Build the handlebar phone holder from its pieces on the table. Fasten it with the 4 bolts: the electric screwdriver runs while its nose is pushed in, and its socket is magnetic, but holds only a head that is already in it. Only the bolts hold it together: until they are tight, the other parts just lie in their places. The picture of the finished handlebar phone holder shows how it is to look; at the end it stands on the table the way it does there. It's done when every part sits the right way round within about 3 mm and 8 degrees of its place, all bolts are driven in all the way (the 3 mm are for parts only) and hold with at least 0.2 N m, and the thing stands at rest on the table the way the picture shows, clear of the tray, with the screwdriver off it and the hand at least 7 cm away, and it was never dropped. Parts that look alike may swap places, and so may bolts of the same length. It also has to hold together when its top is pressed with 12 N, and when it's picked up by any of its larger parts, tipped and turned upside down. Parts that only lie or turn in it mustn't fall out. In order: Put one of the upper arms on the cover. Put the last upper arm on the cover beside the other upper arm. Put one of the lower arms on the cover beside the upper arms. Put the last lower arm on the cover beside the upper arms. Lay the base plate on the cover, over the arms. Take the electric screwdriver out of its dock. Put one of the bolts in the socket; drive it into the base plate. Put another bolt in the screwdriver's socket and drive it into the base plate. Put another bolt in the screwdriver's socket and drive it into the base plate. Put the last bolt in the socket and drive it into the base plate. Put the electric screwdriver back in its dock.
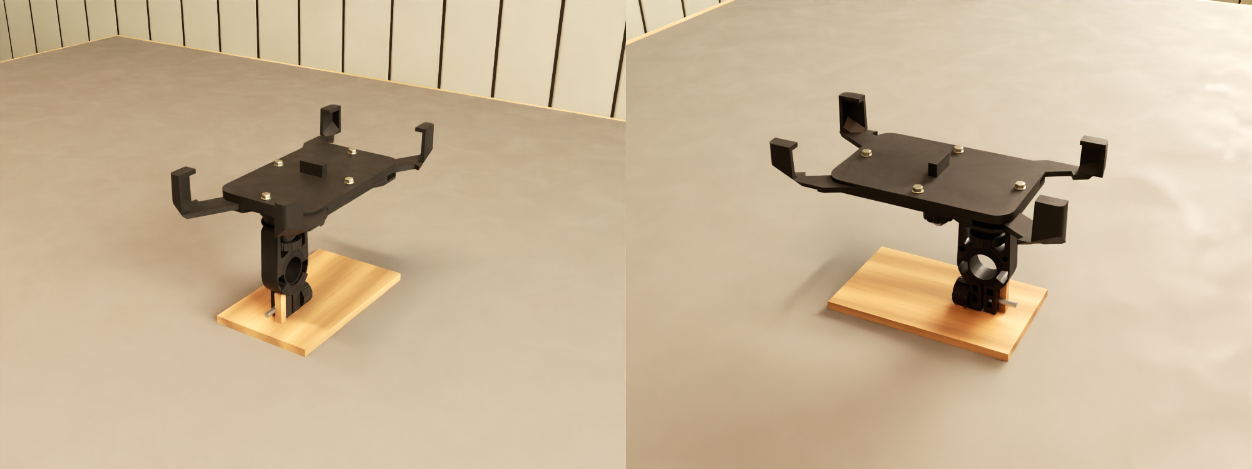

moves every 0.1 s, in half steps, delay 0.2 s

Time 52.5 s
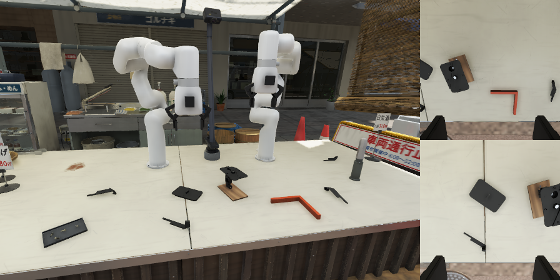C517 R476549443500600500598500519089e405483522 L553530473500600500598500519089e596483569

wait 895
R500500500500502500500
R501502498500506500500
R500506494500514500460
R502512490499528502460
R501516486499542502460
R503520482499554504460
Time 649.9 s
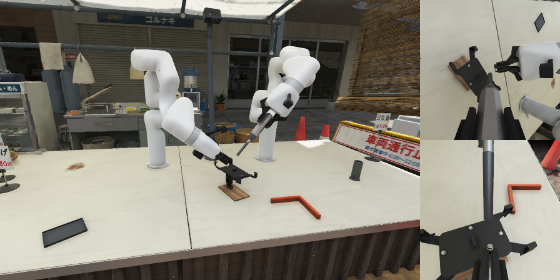C517 R515581446578561515518500402002e430482513 L550542453441580489419441505030e597482565

R510502502
R506502500
hold
R500500500
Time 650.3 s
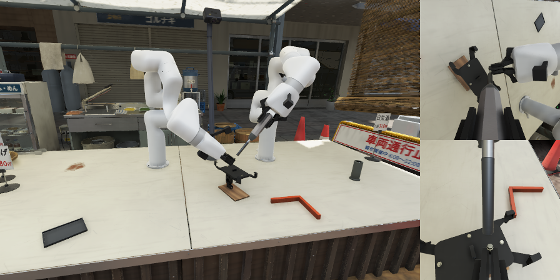C517 R518581446578561514518500402002e430483512 L550542453441580489419441505030e597482565

hold
hold
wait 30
L498506499
L496512499
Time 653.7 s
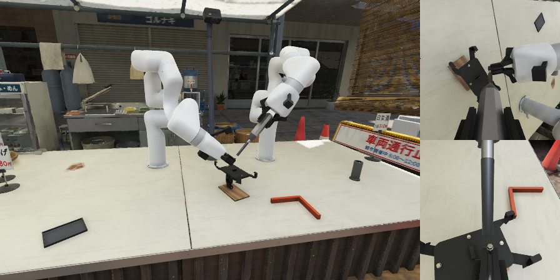C517 R519581446578561514518500402002e430483512 L550542453441580489419441505030e597482565

L496514500499502502500
L496508499
L497506497
L496506499
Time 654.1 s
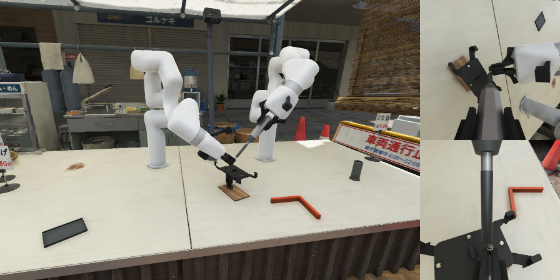C517 R519581446578561514518500402002e430483512 L549545452440579489420441506030e597482564

L496502500
R500498500
L496500500500500500500
L496500500
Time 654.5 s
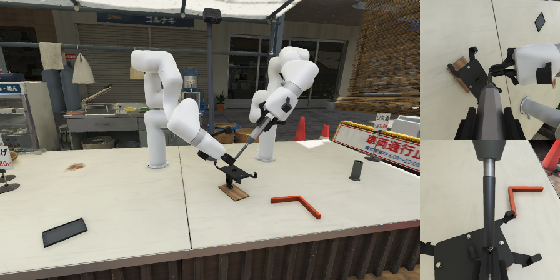C517 R518582446578561515518500402002e430483512 L549546452440579489420441506030e597482564

L494498500501500498500
L489494500502500494500
L484490498506494490500
L477488498511488487500
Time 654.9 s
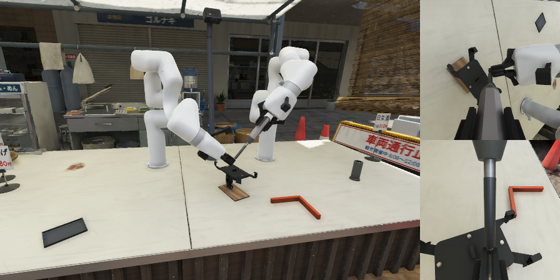C517 R518581446578561515518500402002e430483512 L548545452442581489418442506030e596482564

L475486497516482487500
L474486496519476486500
L475488497518474488500
L480492496517472490500
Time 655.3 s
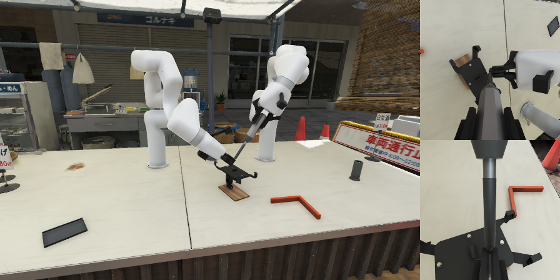C517 R518581446578561514518500402002e430483512 L543542451453588490413452489030e593481562

L486496497517468496500
L490498498518468498500
L494500500511480500500
L496500500
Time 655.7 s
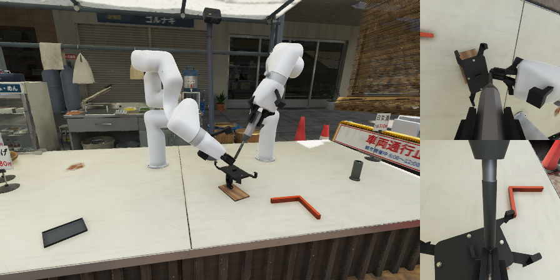C517 R518582446578561514518500402002e430483512 L540541451460591492416459464030e591481559

hold
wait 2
R500500500500500500514
R502500501500500500503
hold
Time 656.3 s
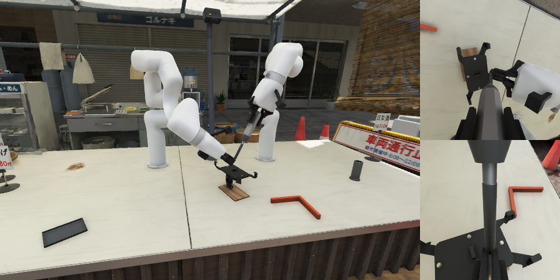C517 R518581446578561514518500402002e430483512 L540541450460591492417460462030e590481559

R502500501
hold
hold
hold
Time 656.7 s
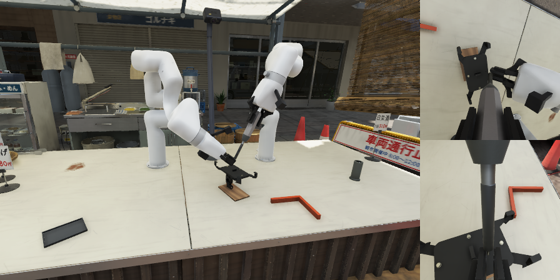C517 R519581446578561514519500402008e430483512 L540541451461592492416461462030e590481559

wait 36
R500498500 L502498501
R496496499 L504496501
R492490499 L504496501502498501500
R484484496 L504496501503494499500
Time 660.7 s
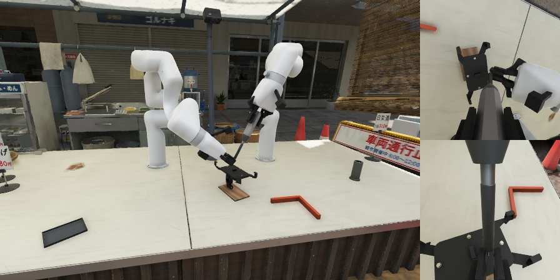C517 R518581446578561515519500402008e430483512 L540541451460591492417460462030e590481559

R481482499503502499500 L497494501504488495500
R477480499504506500500 L488492502508482490500
R476486506511512500492 L475496503513474488500
R479490509517518500500 L465498501515466484500
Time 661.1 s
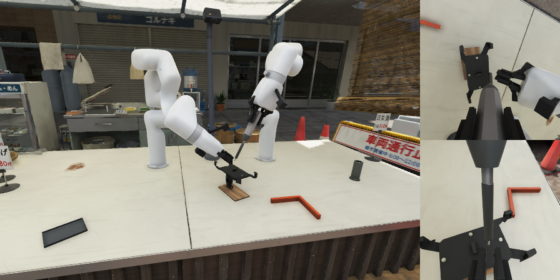C517 R515578446578561514516501401008e429482517 L539540451464593493419465454030e590481559

R483498517523526501500 L456500502516460482500
R487504521528532500500 L452500502514458480500
R490510526530536499500 L452504502514456480500
R489512528533538498500 L449502504513454479500
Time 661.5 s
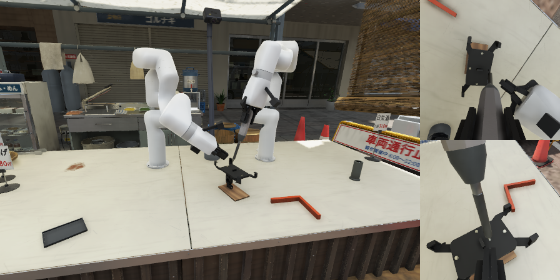C517 R511576449580559509498517401000e429481524 L531540451478597495432481429030e585481553

R491510529534536496500 L454502501510456480500
R489512528535536494500 L459504501507462483500
R489512528535536494500 L468510500506470485500
R492514525532532495500 L473516502503478488500
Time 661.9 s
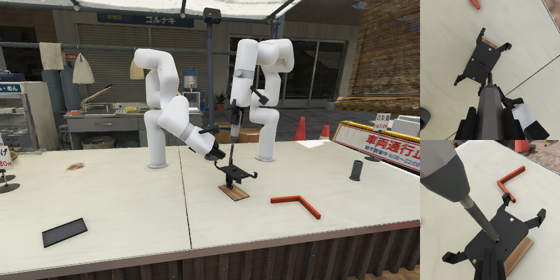C517 R509579455583556501474541413000e428481532 L521541452493600498456496410030e578482546

R497514518526526495500 L485518500500486494500
R503514514519520497500 L493520502501494498500
R509516510512512498500 L500522500
R516518504505506498500 L500520500
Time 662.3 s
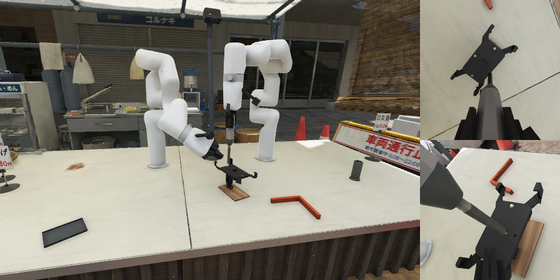C517 R508582459584553495459558429000e427482536 L517545452499600500466499406030e575483542

R517520500 L500514500
R520518499 L500508500
R520520499
R520520499
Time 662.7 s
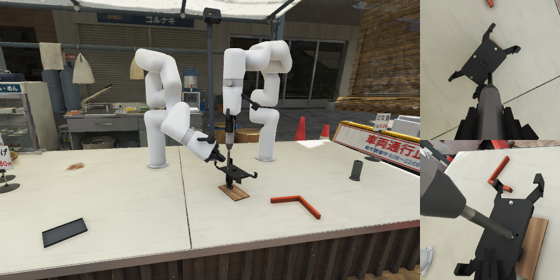C517 R511586460585553494458560432000e428481530 L517549452499600500466500406030e575483542

R516518498 L500498500
R515514500
R511510500
R509506499
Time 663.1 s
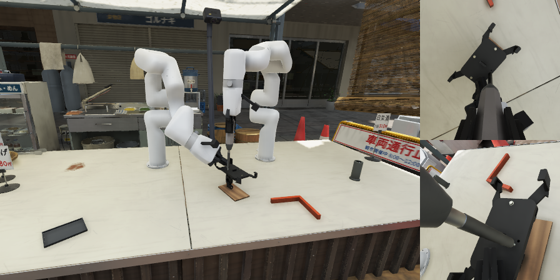C517 R515590460585553494458560432000e430481523 L517549452499600500466500406030e575483542

R504504500
R502502501
hold
hold
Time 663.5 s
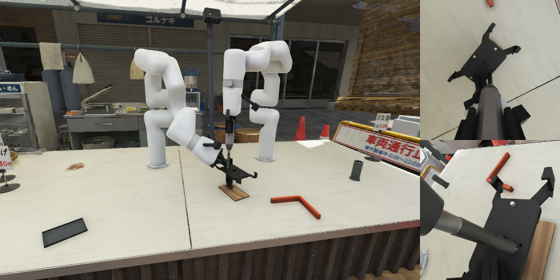C517 R516591459585553494458560432000e430481522 L517549452499600500466500406030e575483542

hold
hold
hold
hold
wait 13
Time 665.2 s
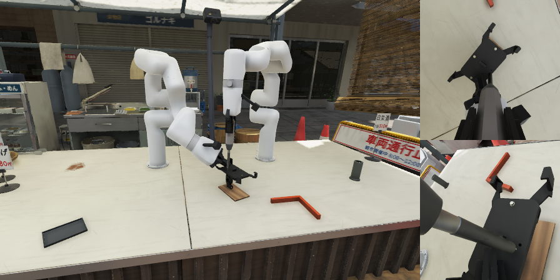C517 R516591459585553494458560432000e430481522 L517549452499600500466500406030e575483542

hold
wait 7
L501500498
L504500495
L506502491501498498500
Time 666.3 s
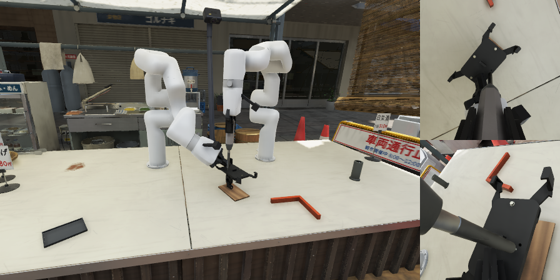C517 R516591459585553494458560432000e430481522 L517549452499600500466500406030e575483542

L506502491
L501504496500500500500
L501504498
L500504500
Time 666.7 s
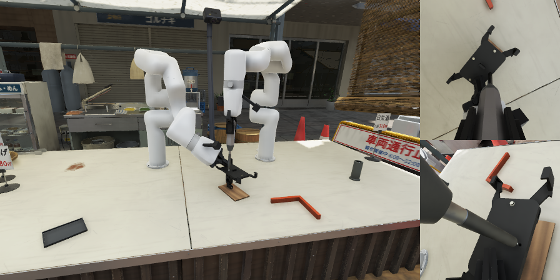C517 R516591459585553494458560432000e430481522 L518550451500600500467500406030e575483541

L500502500
L500502500
hold
L500500500
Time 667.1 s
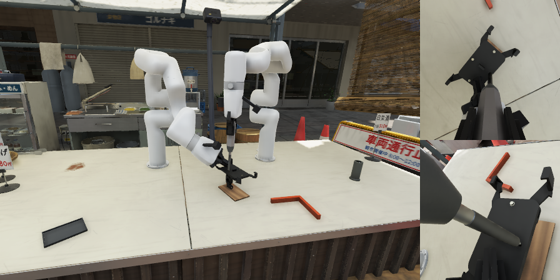C517 R516591459585553494458560432000e430481522 L518551451500600500467500406030e575483541

hold
L500502500
hold
L499504502
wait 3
L502504501
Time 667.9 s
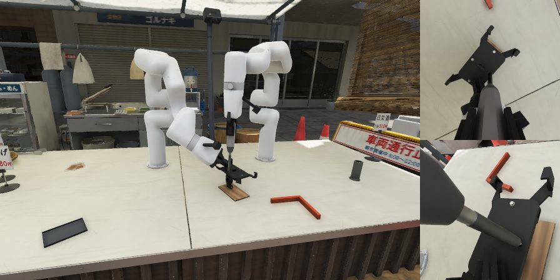C517 R516591459585553494458560432000e430481522 L518552451500600500467500406030e575483541

hold
hold
hold
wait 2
L500502500
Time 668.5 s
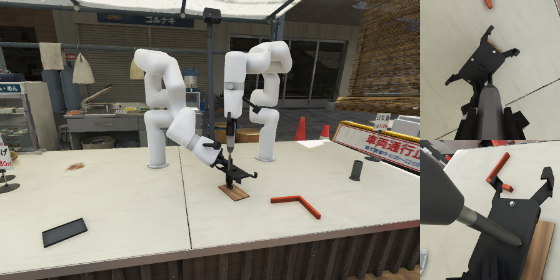C517 R516591459585553494458560432000e430481522 L518552451500600500467500406030e575483541

L500498500
L499496502
hold
L497496501
hold
L500498500
L500500500
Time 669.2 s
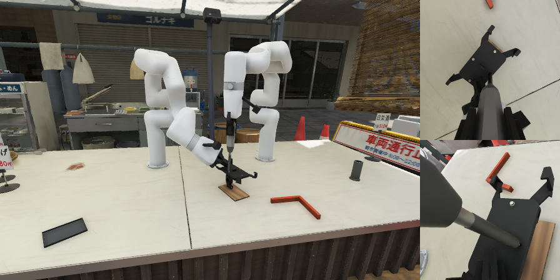C517 R516591459585553494458560432000e430481522 L518551451500600500467500406030e575483541

hold
L500502500
hold
L500500500
hold
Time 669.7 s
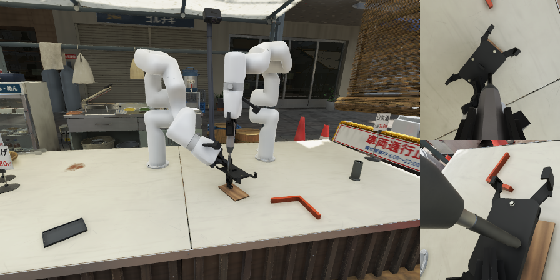C517 R516591459585553494458560432000e430481522 L518552451500600500467500406030e575483541

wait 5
L500500500
hold
L502502501
L502504501
L501504503
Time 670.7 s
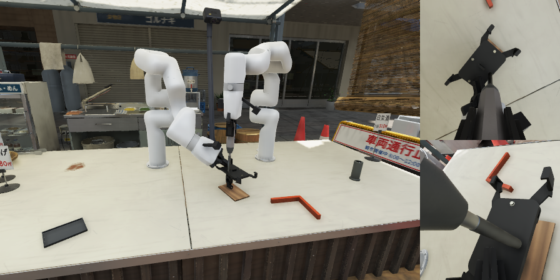C517 R516591459585553494458560432000e430481522 L518553451500600500467500406030e575483541

L501504503
L501508503
L501510503
L501512503
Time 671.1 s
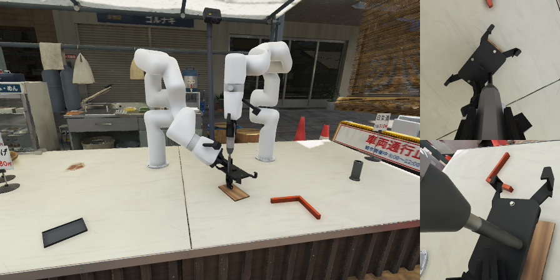C517 R516591459585553494458560432000e430481522 L518553451499600499467499406030e575483542

L501512503
L501514503
hold
hold
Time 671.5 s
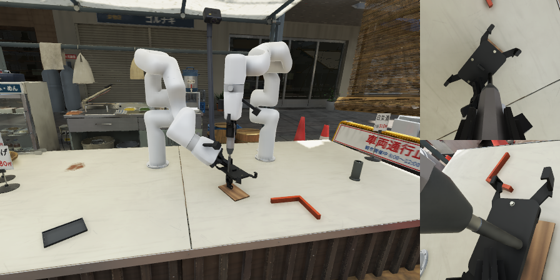C517 R516591459585553494458560432000e430481522 L518554451499600499467499406030e575483542

L501512503
hold
hold
hold
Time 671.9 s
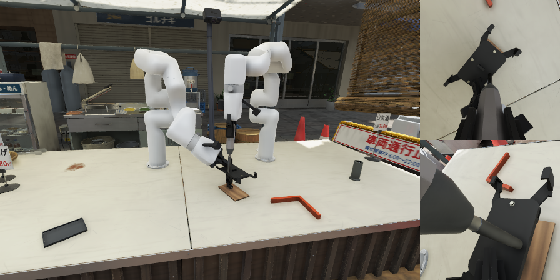C517 R516591459585553494458560432000e430481522 L518554451499600499467499406030e575483542

hold
hold
hold
hold
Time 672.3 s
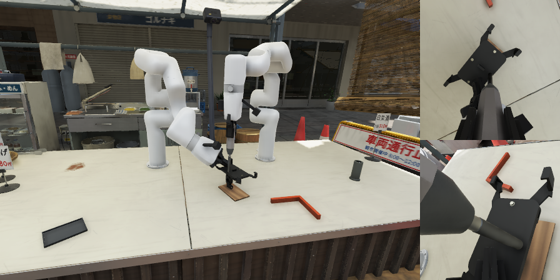C517 R516591459585553494458560432000e430481522 L518554451499600499467499406030e575483542

hold
hold
hold
hold
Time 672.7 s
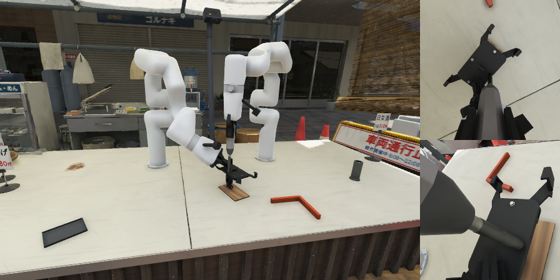C517 R516591459585553494458560432000e430481522 L518554451499600499467499406030e575483542

R500502500
R500504500
R500504500 L501512503
R500504500
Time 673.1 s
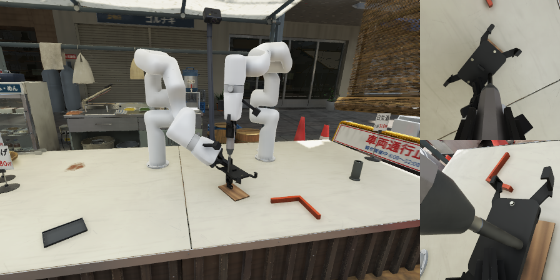C517 R516591459585553494458560432000e430481521 L518554451499600499467499406030e575483542

R500504500
R500506500 L502512501
R499508502
L501512503
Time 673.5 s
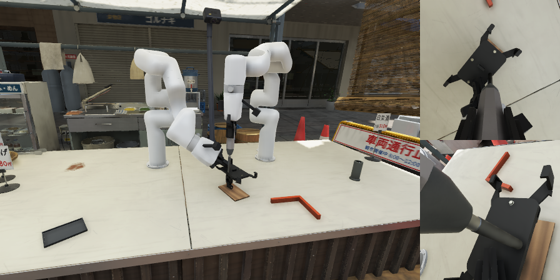C517 R516592459585552494458560432000e431481521 L518554451499600499467499406030e575483542

R499508502
R499510504 L501512503
hold
hold
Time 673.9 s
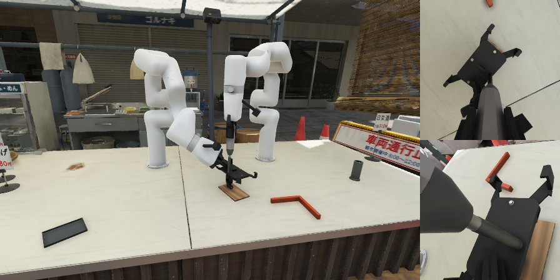C517 R516592459585552494458560432000e431481520 L518554451499600499467499406030e575483542

L501512503
hold
L501514503
hold
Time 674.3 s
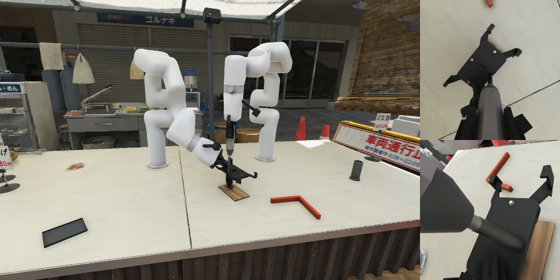C517 R516592459585552493458560432000e431481520 L518555451499600499467499406030e575483542

hold
hold
hold
L502512501
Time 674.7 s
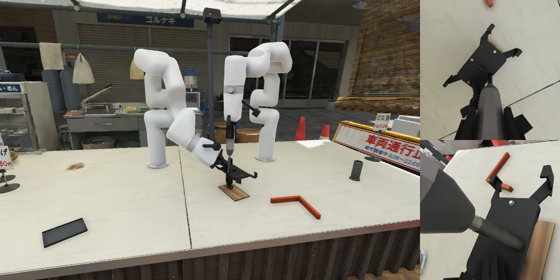C517 R516592459585552493458560432000e431481520 L518555451499600499467499406030e575483542

hold
hold
hold
hold
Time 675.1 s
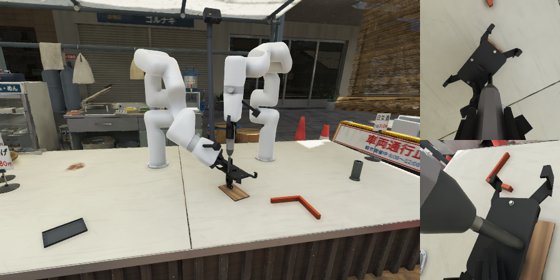C517 R516592459585552493458560432000e431481520 L518555451499600499467499406030e575483542

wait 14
L501508503
L502504501
L500500500
L500498500
L500494500
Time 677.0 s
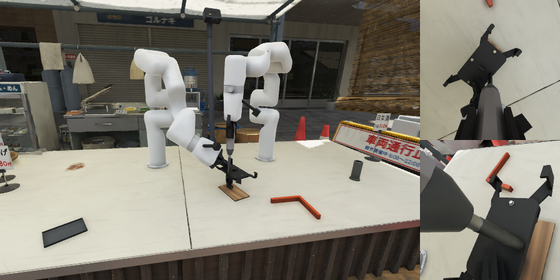C517 R516592459585552493458560432000e431481520 L518554451499600500467499406030e575483542

L500492500
L500486500
R497510503501500503514 L500480500
R499508502501500503509 L500472500
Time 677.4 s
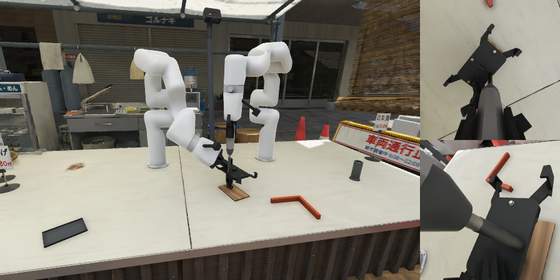C517 R516592459585552493458560432000e431481520 L518554451499600499467499406030e575483542

R499504502 L500474500
R500500500 L500468500
R500494500 L500466500
R496490500 L500472500
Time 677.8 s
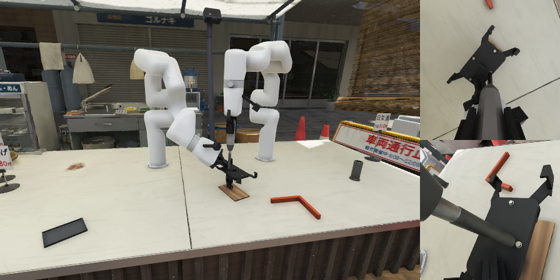C517 R516592459585553494458560432000e431481521 L518548451500600500467500406030e575483542

R488486502 L500480500
R478480502
R470472501
R455462499501500503500
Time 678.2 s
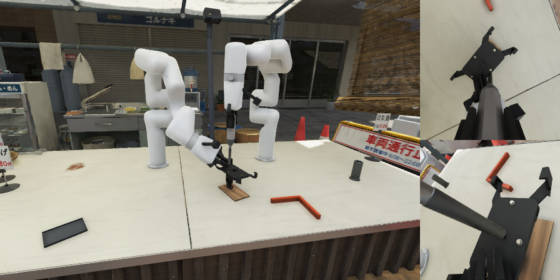C517 R514589460585553494458560432008e429481526 L518544451500600500467500406030e575483542

R446452500502500507522
R438446495501500513500
R429444489502500522500e493522594
R423444483503500531500
